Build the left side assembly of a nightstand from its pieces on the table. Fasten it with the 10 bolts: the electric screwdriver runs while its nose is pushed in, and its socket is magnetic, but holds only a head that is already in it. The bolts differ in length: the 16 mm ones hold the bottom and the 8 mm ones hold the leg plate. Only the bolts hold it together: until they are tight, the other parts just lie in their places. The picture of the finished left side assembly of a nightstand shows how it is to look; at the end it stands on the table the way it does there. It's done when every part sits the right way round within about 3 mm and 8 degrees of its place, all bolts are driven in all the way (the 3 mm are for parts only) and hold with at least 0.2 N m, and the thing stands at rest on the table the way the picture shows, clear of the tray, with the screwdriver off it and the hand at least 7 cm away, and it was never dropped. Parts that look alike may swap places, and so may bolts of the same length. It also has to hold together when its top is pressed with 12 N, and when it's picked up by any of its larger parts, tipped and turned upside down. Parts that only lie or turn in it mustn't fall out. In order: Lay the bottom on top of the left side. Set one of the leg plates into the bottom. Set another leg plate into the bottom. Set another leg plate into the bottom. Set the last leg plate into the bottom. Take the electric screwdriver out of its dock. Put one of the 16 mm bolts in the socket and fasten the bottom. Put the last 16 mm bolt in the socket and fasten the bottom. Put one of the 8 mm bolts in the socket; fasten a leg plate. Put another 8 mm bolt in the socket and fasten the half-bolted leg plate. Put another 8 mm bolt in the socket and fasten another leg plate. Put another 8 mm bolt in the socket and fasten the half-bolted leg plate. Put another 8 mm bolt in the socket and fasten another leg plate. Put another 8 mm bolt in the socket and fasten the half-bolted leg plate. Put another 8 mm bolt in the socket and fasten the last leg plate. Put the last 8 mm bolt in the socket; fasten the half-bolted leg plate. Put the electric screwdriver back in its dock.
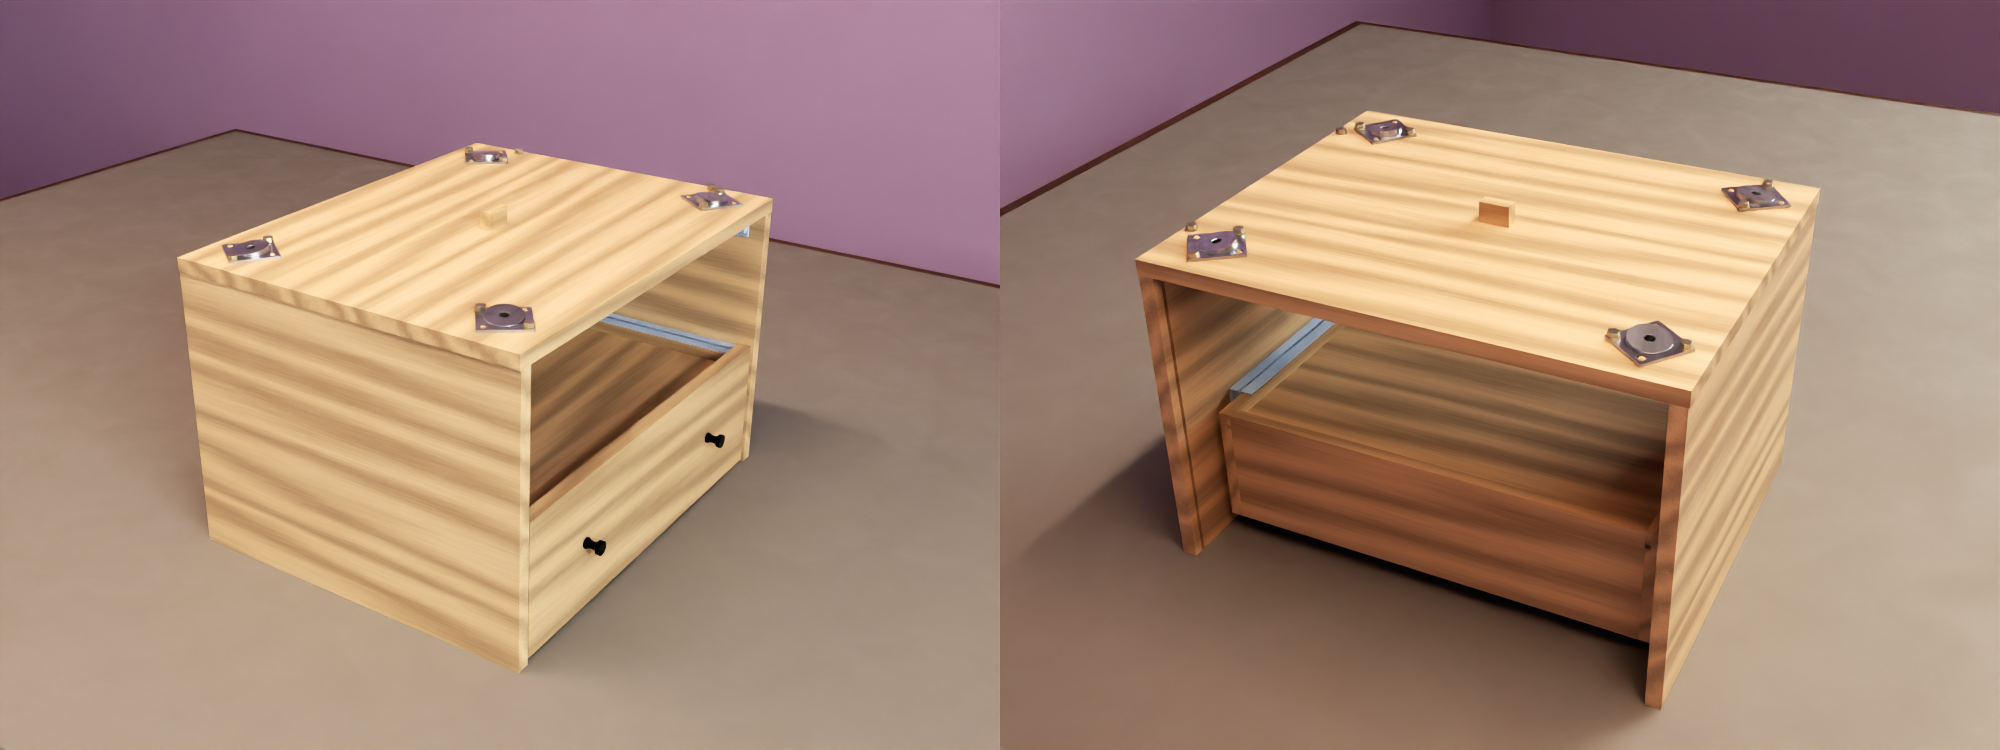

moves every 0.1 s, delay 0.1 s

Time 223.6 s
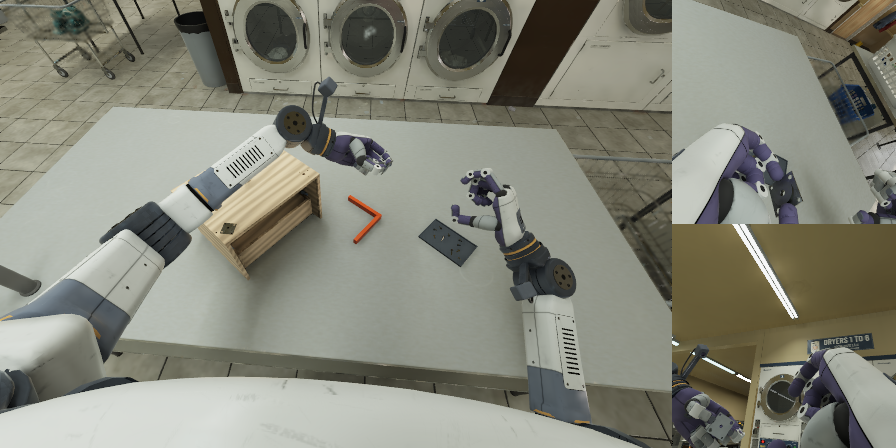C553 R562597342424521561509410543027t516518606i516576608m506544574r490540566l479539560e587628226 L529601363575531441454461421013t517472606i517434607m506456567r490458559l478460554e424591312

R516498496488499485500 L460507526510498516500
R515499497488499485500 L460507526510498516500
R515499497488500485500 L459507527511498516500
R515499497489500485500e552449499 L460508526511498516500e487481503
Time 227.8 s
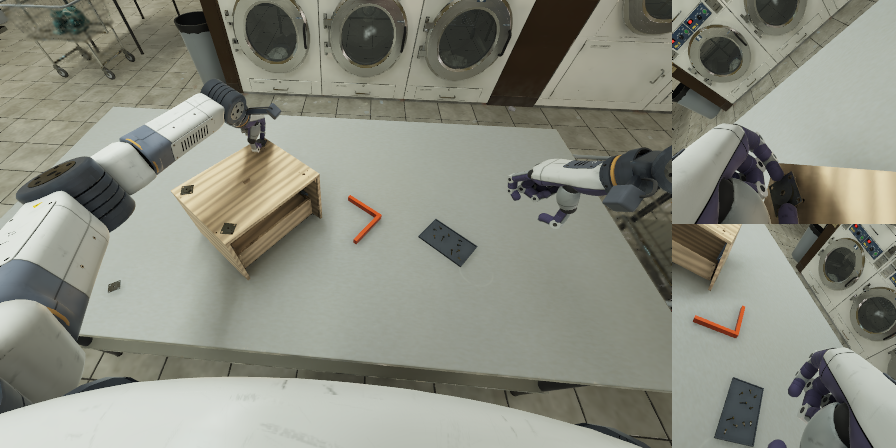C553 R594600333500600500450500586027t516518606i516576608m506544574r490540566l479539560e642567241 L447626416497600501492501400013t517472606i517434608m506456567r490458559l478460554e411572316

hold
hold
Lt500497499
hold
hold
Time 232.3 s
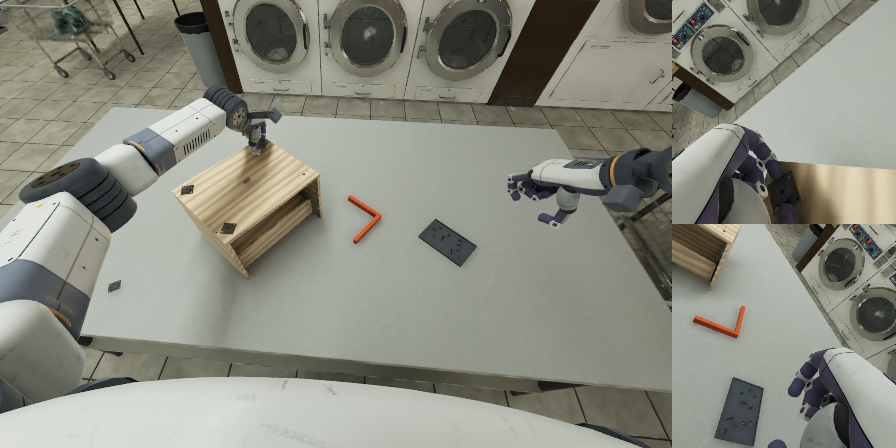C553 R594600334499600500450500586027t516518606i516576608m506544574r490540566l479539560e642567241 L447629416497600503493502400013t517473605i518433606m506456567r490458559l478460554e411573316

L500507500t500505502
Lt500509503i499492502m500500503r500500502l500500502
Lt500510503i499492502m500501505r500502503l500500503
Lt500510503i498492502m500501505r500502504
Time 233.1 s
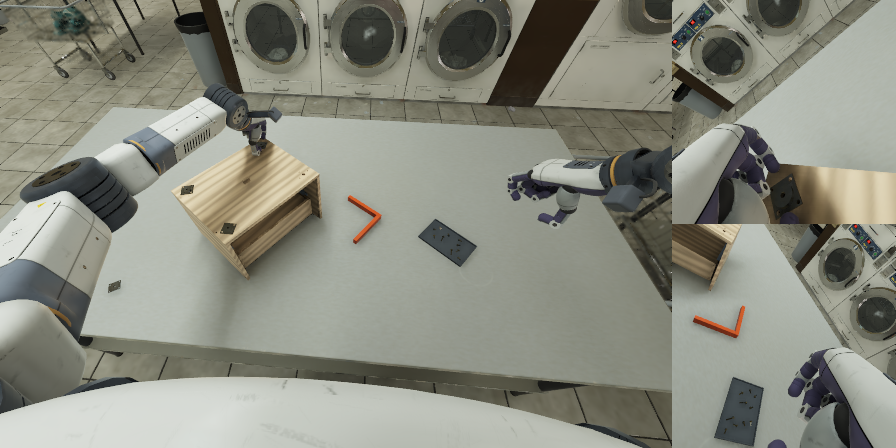C553 R594600334499600500450500586027t516518606i516576608m506544574r490540566l479539560e642567241 L447628417497600503492502400025t515480607i516423608m506456573r490460565l479461559e411573317

Lt502507500
Lt502500500i501504500m500500499r500500499l500500499
Lt502499499i501505499m500500497r500500497l500500497
hold
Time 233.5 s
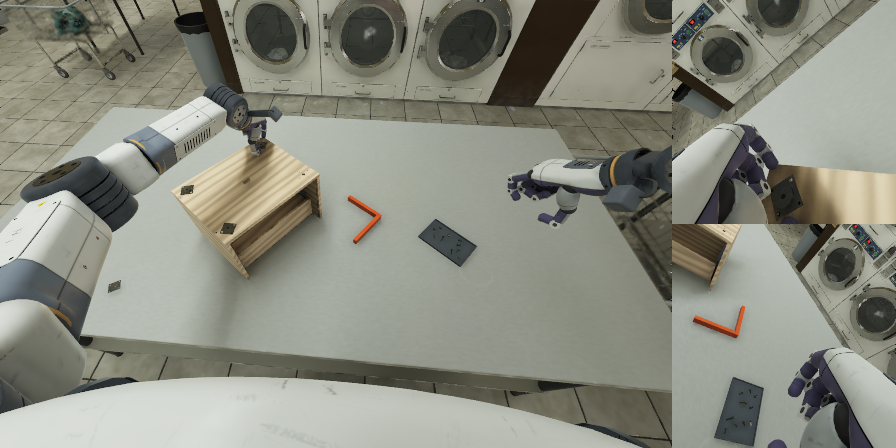C553 R594600334499600500450500586027t516518606i516576608m506544574r490540566l479539560e642567241 L447628417497600502492502400029t515482607i516420608m506457574r490460565l479461559e412572317

Lt501498499i500503499m500500497r500500497l500500498e512535492
Lt501499500i500502500m500500497r500499497l500499498
Lt501500500r500499498
Lt501501501
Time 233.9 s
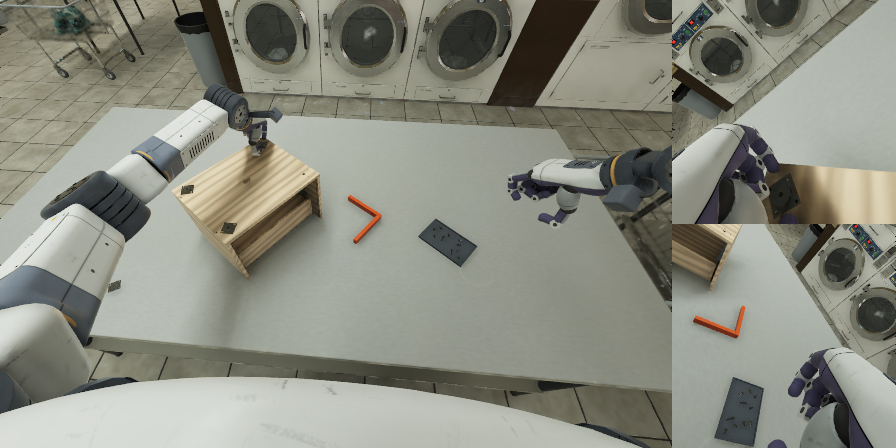C553 R594600334499600500450500586027t516518606i516576608m506544574r490540566l479539560e642567241 L447628416498600502492502400024t515480605i516425607m506456570r490459561l479460556e414580315

Lm500500501r500500501l500500501
Lt500502501i500500501r500500502l500501502
Lm500500502r500501502
Li500499501r500501502
Lm500500502l500500501
Lr500500501
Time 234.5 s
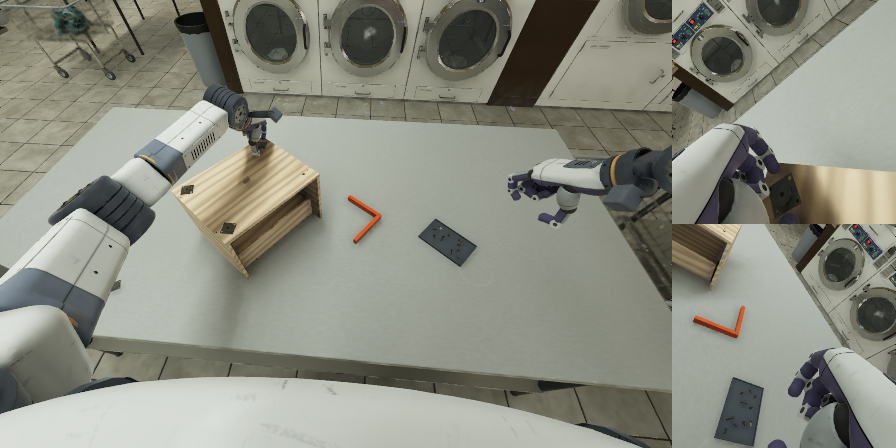C553 R594600334499600500450500586027t516518606i516576608m506544574r490540566l479539560e642567241 L447628417497600502492502400024t516480606i517425607m506457571r490460563l479461557e415581315

Lr500500501
Lm500500501
Ll500500501
hold
hold
hold
Lr500500501
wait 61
L498503500
L498496500m500500501l501500501
L498484500r500500501
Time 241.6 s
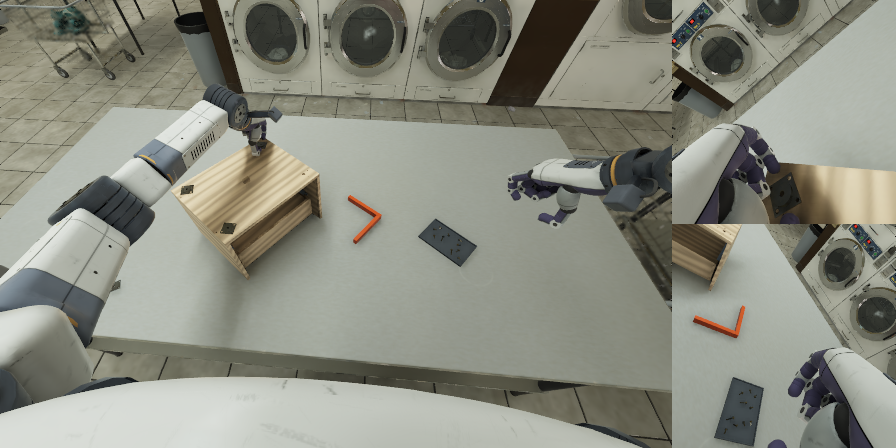C553 R594600334499600500450500586027t516518606i516576608m506544574r490540566l479539560e642567241 L447628416497600502492502400025t516481606i517425607m506457573r490460565l478460558e415581315

L499470500m500500501
L500467499m500500501
L501475499
L501486500
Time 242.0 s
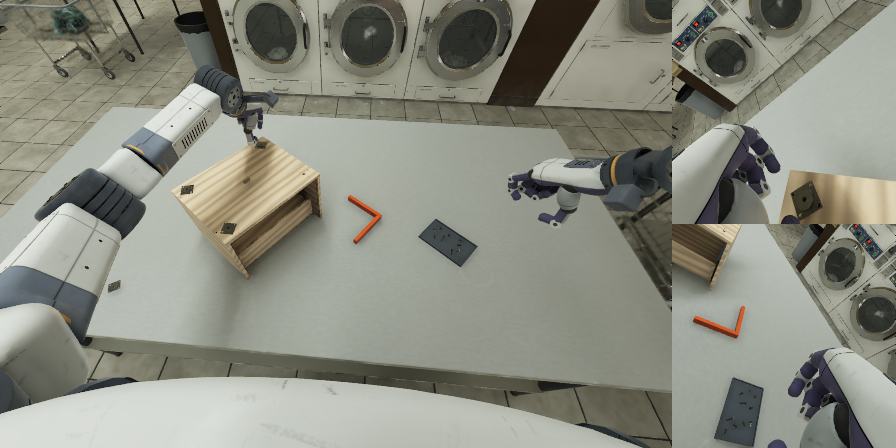C553 R594600333500600500450500586027t516518606i516576608m506544574r490540566l479539560e642567241 L447617416497600503493502400026t516482606i516424608m506457574r490460566l479460559e413577315

L500495501
hold
hold
hold
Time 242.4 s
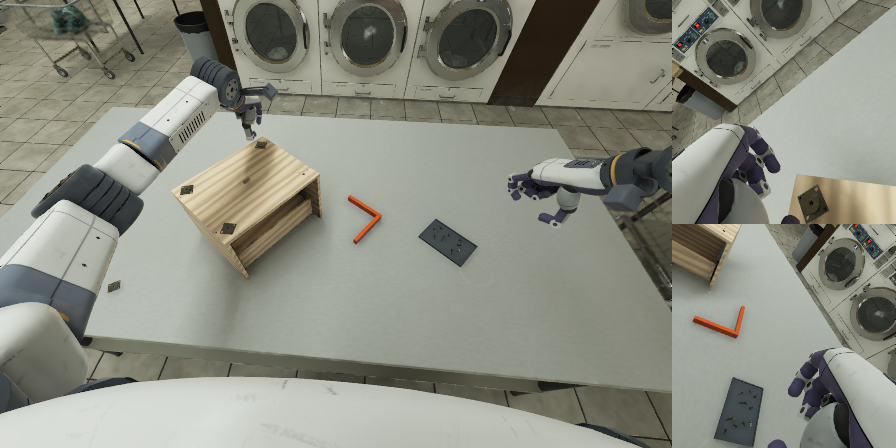C553 R594600333500600500450500586027t516518606i516576608m506544574r490540566l479539560e642567241 L447615416497600502493502400026t516482606i516424608m506457574r490460566l479460559e413576315

hold
B500501501
B500507510
B500518527
B500530545
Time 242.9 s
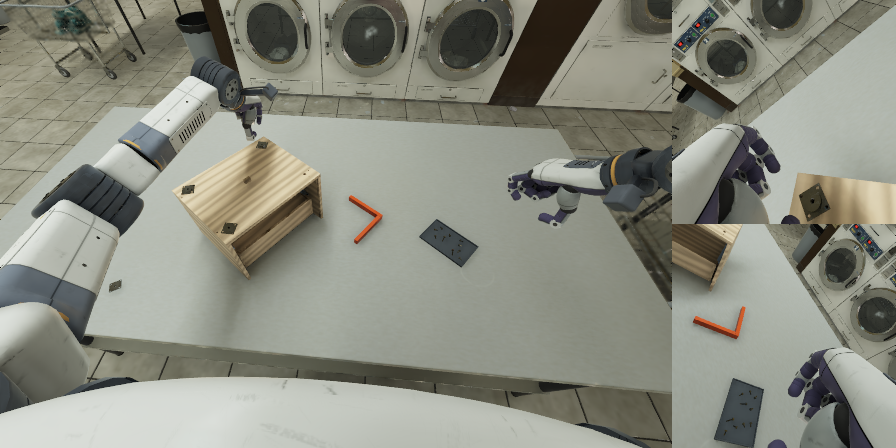C553 R594600333499600500450500586027t516518606i516576608m506544574r490540566l479539560e641567242 L447615416497600502493502400026t516482606i516424608m506457574r490460566l479460559e411576315

B501539558
B503543563
B505540558
B505531547
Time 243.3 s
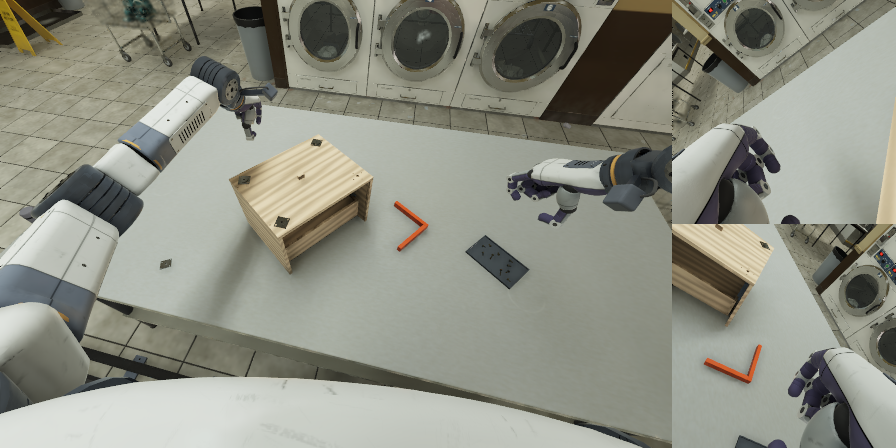C553 R594600333500600500449500586027t516518606i516576608m506544574r490540566l479539560e643567241 L447615416497600502493502400026t516482606i516424608m506457574r490460566l479460559e413576315

L506498498500500501500 B504519530
hold
hold
hold
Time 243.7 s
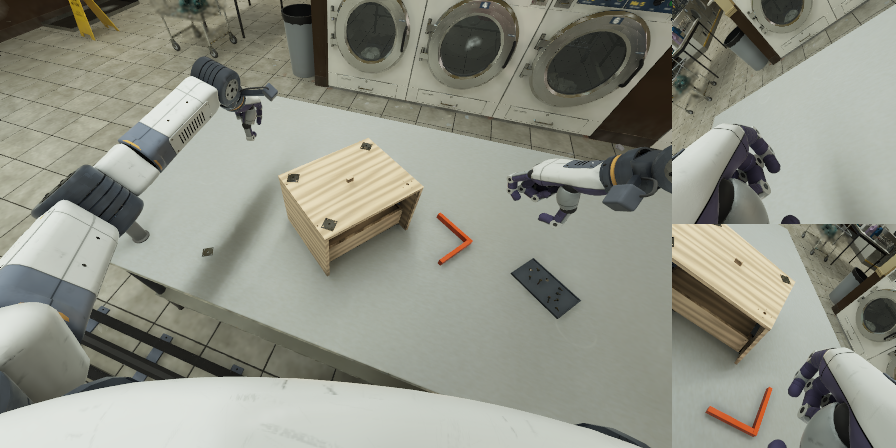C553 R595599333500600500450500586027t516518606i516576608m506544574r490540566l479539560e643567241 L447615416498600502493502400026t516482606i516424608m506457574r490460566l479460559e414576315

hold
hold
hold
hold
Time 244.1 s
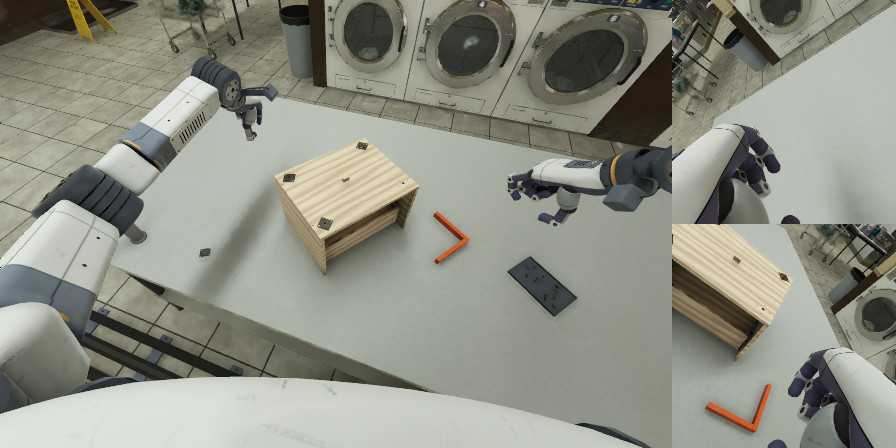C553 R594600333499600500449500586027t516518606i516576608m506544574r490540566l479539560e642567241 L447615416497600502493502400026t516482606i516424608m506457574r490460566l479460559e412576316

hold
hold
hold
hold
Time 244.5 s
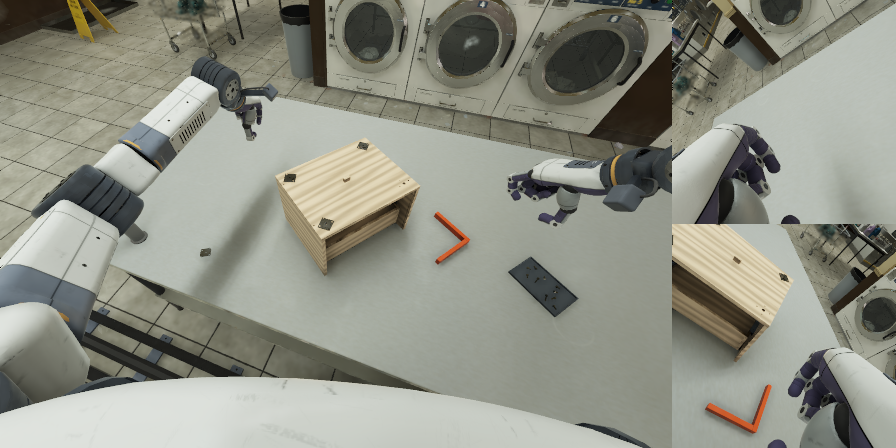C553 R594600333500600500450500586027t516518606i516576608m506544574r490540566l479539560e642567241 L447615416497600502493502400026t516482606i516424608m506457574r490460566l479460559e412576315

hold
hold
hold
hold
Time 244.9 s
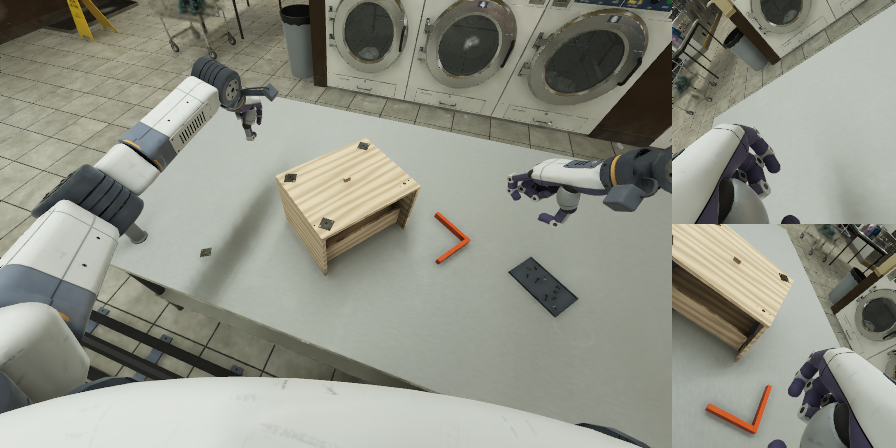C553 R594600333500600500450500586027t516518606i516576608m506544574r490540566l479539560e642567241 L447615416497600502493502400026t516482606i516424608m506457574r490460566l479460559e413576315

hold
L499501499500501500500
L496504495500503500500
L492510488500506500500
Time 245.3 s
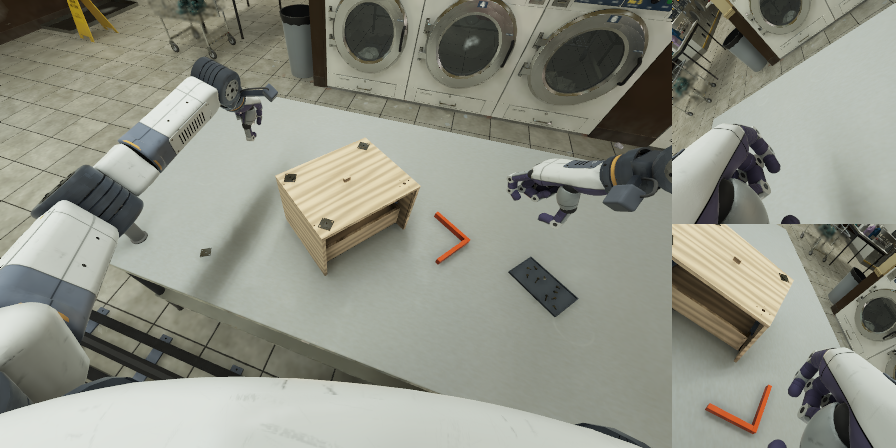C553 R594600333500600500450500586027t516518606i516576608m506544574r490540566l479539560e642567241 L446615415497600502492502400026t516482606i516424608m506457574r490460566l479460559e412576315

L487517480500511500500
L483521474500515499500
L479524471499517499500
L478526468499519499500
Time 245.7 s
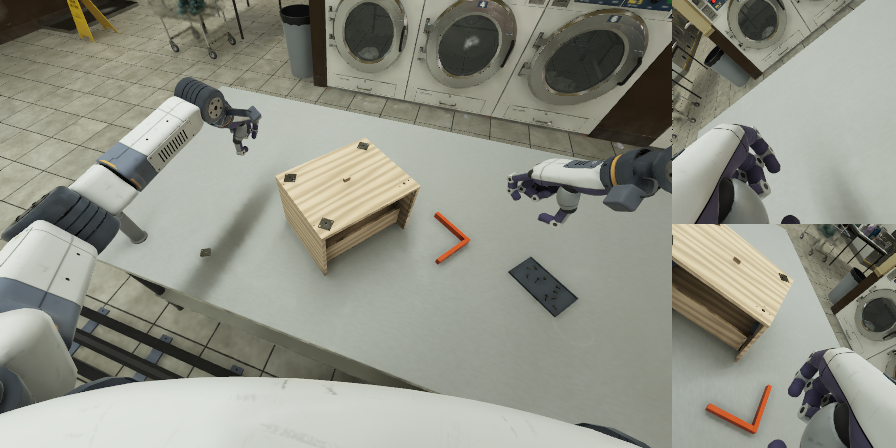C553 R594600333499600500450500586027t516518606i516576608m506544574r490540566l479539560e642567241 L441622407497600503475502403026t516482606i516424608m506457574r490460566l479460559e404580309

L478527467499519500500
L478527467499519500500
L478526468499519499500
L478526467499519499500
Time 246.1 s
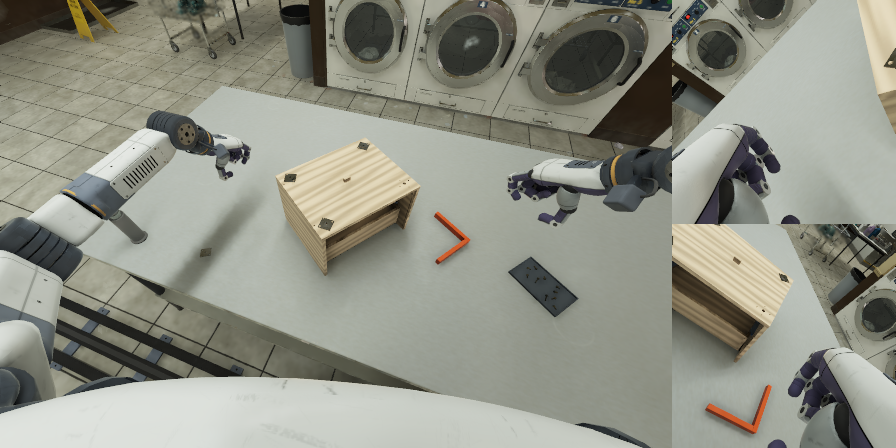C553 R594600333499600500450500586027t516518606i516576608m506544574r490540566l479539560e642567241 L433632395498600502453501412026t516482606i516424608m506457574r490460566l479460559e392583297

L478526467500519499500
L479527468500519499500
L479526468499519500500
L478527467499520500500
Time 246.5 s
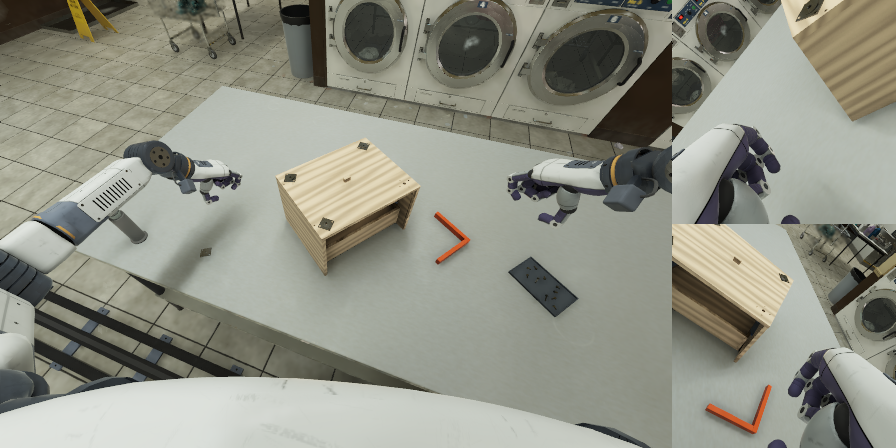C553 R594600333499600500450500586027t516518606i516576608m506544574r490540566l479539560e642567241 L423644380500600503428501431026t516482606i516424608m506457574r490460566l479460559e385585287

L479527468499520500500
L478528467499519500500
L478526468499519500500
L478526469499519500500
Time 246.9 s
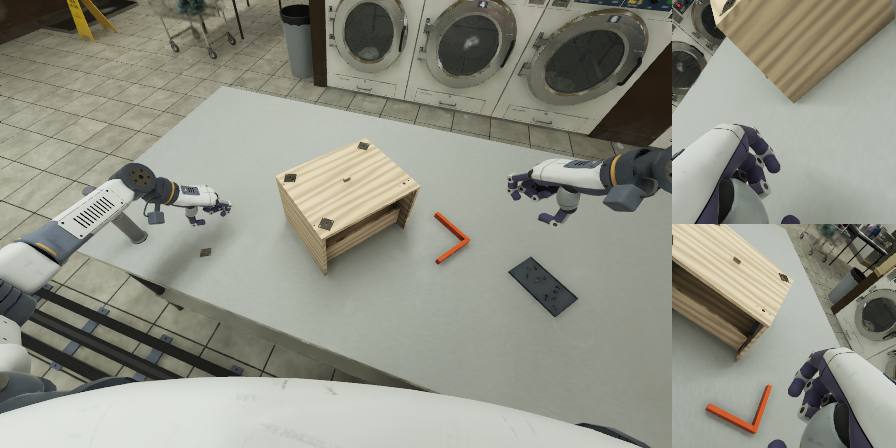C553 R594600333499600500450500586027t516518606i516576608m506544574r490540566l479539560e642567241 L414656366500600501412500453026t516482606i516424608m506457574r490460566l479460559e381587280

L481525471500518499500e498503494
L484526475500515499500
L488526483499510500500
L494525491499506501500
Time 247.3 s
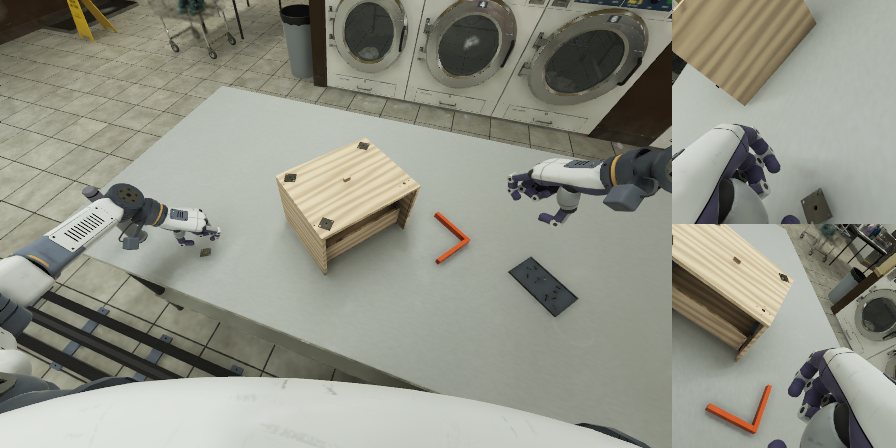C553 R594600333499600500450500586027t516518606i516576608m506544574r490540566l479539560e642567241 L406666355501600501403501475026t516482606i516424608m506457574r490460566l479460559e381589276

L498521496
L499516498500501500500
L500512499
L500508500
